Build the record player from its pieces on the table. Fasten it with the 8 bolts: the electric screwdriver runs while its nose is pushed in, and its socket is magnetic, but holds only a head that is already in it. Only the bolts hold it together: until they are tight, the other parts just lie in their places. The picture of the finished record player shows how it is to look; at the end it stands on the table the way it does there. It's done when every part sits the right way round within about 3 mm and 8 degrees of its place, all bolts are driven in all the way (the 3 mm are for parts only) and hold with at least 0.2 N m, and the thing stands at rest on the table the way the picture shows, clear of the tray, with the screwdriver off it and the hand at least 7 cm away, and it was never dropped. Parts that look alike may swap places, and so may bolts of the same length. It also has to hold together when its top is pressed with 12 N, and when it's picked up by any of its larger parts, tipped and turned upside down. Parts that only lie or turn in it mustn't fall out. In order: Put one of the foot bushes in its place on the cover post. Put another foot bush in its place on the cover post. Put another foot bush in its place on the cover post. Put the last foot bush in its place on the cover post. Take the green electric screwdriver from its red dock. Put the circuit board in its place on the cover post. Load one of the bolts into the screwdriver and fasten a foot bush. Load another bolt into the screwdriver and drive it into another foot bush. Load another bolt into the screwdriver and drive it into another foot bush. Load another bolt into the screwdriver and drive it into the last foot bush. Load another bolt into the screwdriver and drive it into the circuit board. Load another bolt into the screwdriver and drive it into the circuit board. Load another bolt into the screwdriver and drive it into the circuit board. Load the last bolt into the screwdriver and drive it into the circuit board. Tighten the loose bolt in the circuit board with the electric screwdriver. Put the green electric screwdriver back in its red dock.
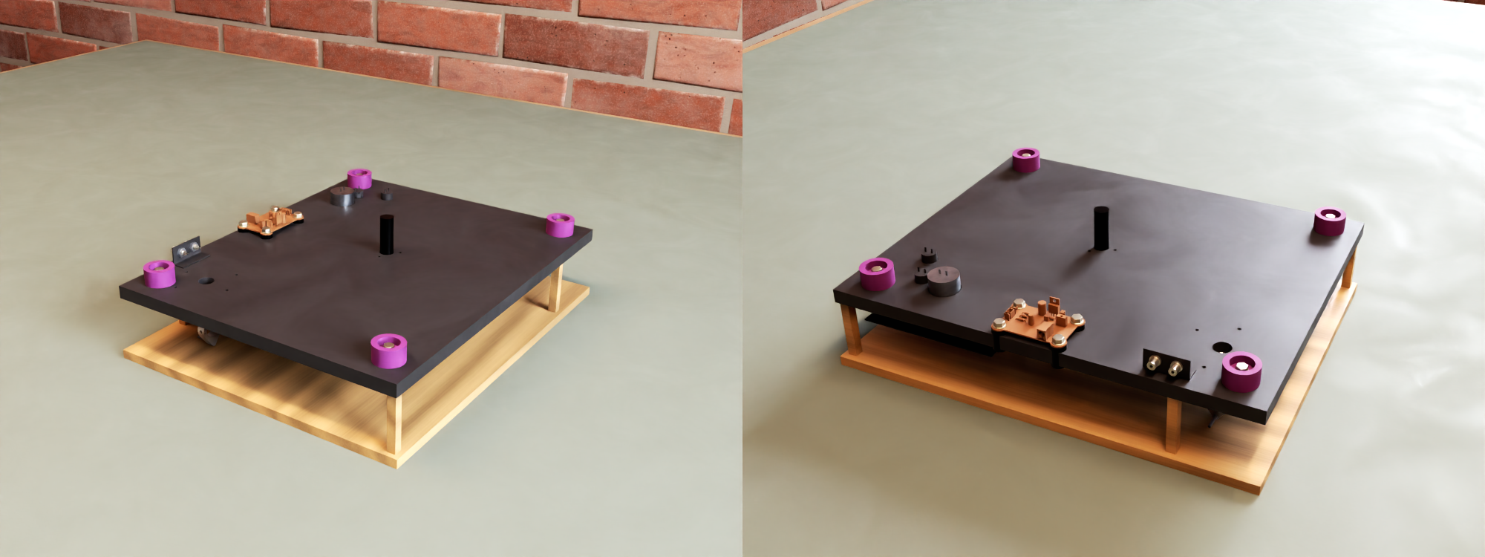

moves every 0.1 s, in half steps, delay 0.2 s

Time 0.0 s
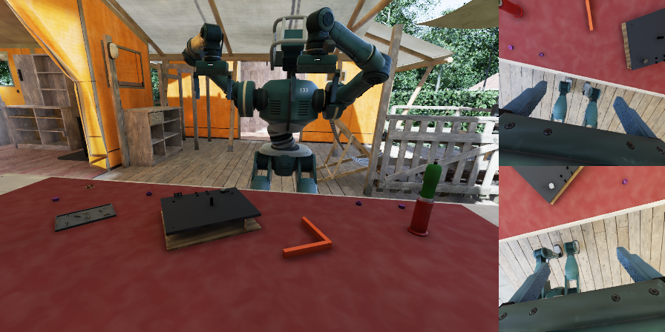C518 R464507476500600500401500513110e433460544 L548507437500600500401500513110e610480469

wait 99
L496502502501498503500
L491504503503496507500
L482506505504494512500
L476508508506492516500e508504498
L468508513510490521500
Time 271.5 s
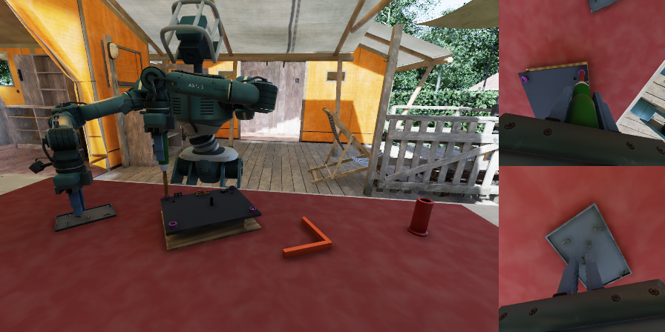C518 R374589403501600499469501595013e333525465 L435549414501600499494501600034e508504429

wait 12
L500500500
L500504500
L498508499
L498512499
hold
L500508500
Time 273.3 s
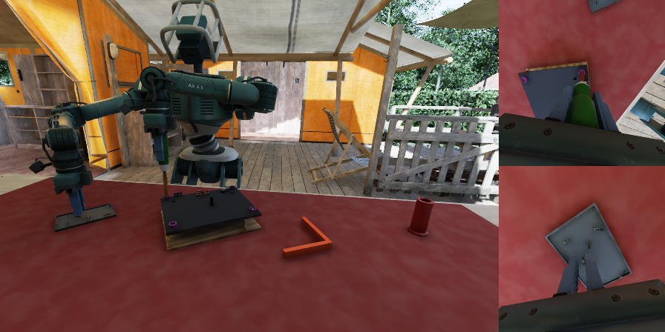C518 R374588403501600499469501595013e333525465 L435550414501600499494501600034e508505429

hold
L500508500
L500510500
hold
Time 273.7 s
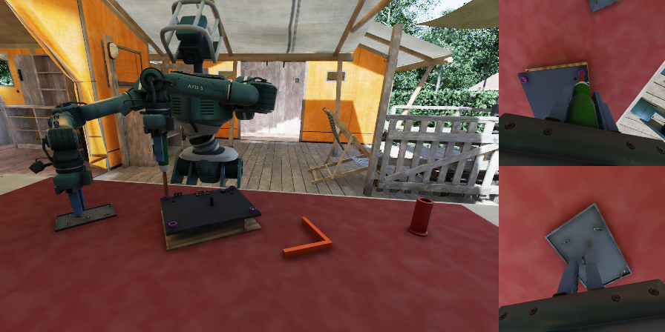C518 R374589403501600499469501595013e333525465 L435550414501600499494501600034e508505429

hold
hold
L500510500
hold
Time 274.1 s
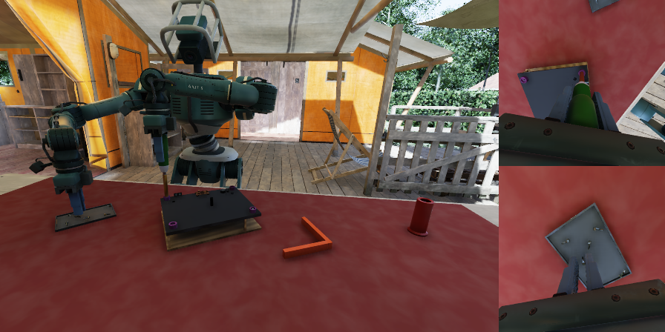C518 R374589403501600499469501595013e333525465 L435550414501600499494501600034e508505429

hold
hold
L500510500
hold
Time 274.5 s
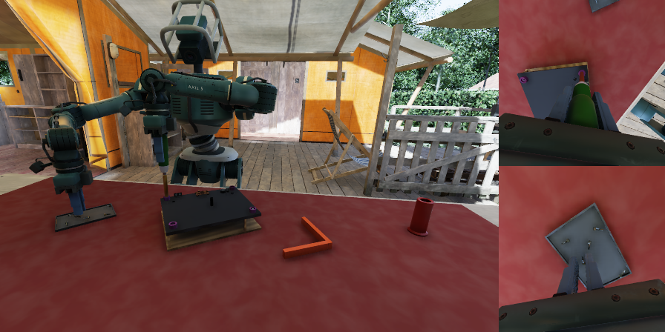C518 R374588403501600499469501595013e333525465 L435550414501600499494502600034e508505429

hold
hold
hold
Le490568501
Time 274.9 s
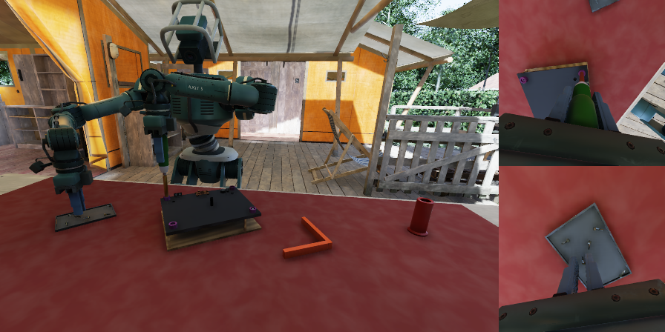C518 R374588403501600499469501595013e333525465 L435550414501600499494502600034e508505429

Re500500500
L501512498e496536502
L501508498502500501500
hold
